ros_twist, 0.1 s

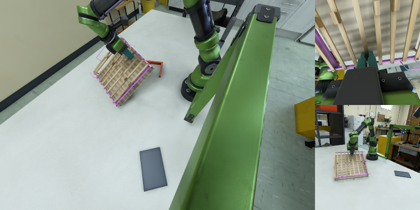R 376 86 167, -20 -45 -87, 92 -40 -1, 10. Camera 12 444 528, 23 -41 -88, -87 -49 0

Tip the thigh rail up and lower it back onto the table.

twist: {linear: {x: -0.022, y: -0.061, z: -0.066}, angular: {x: 0.33, y: -0.11, z: 0.00}}
gripper: {position: 0.000}
